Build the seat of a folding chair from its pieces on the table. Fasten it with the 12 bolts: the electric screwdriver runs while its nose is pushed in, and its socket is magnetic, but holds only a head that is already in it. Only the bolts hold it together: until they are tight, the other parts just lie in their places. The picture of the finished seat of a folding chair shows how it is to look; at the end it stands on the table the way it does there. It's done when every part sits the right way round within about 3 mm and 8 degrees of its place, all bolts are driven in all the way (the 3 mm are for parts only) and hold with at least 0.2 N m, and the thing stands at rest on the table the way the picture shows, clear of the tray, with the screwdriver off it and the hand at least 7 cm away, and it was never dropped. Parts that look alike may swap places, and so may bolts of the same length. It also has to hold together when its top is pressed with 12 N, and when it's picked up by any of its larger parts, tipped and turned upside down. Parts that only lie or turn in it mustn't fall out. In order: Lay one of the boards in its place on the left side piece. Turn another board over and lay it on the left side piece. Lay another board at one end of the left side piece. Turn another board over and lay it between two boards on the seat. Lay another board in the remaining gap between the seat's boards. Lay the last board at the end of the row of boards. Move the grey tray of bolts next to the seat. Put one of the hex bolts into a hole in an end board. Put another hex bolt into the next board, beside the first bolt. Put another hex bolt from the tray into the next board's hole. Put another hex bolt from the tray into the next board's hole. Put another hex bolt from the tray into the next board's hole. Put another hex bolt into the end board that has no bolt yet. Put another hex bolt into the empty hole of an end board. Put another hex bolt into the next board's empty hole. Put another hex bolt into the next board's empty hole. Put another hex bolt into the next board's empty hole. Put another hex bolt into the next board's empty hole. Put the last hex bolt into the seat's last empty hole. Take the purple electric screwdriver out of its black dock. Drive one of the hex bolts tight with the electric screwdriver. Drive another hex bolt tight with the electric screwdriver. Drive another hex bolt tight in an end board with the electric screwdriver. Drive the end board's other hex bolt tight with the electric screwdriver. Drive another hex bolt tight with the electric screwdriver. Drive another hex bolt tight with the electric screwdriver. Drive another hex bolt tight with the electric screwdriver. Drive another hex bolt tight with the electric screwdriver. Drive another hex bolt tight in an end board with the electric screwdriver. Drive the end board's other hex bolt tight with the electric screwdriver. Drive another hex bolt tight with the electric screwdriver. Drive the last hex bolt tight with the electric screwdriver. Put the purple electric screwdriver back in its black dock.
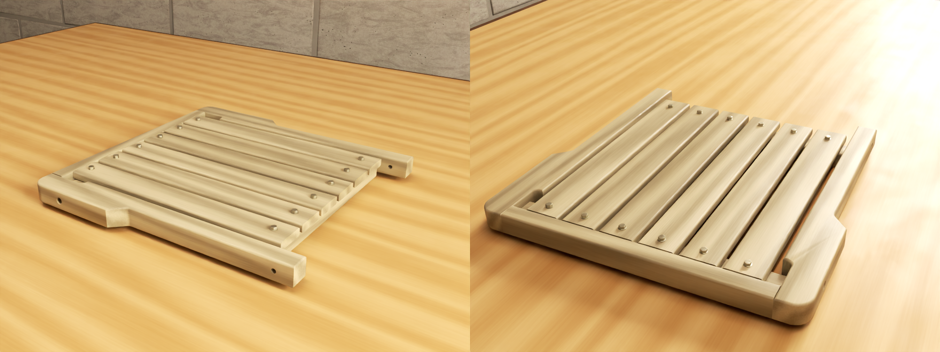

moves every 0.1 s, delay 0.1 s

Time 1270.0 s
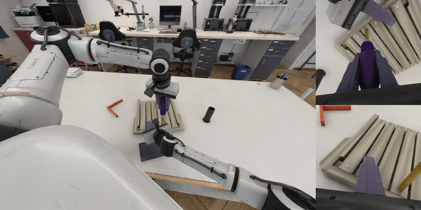C542 R486627349464548580591501541000e567575251 L508596348510598520409501540030e428521334 E538542

hold
hold
hold
hold
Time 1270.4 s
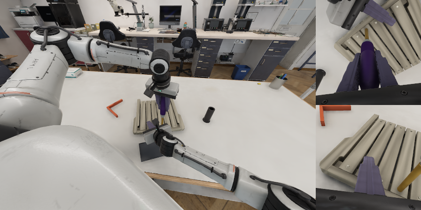C542 R486627349464548580591501541000e567575252 L508596348510597520408501540030e427521334 E538542

hold
hold
hold
hold
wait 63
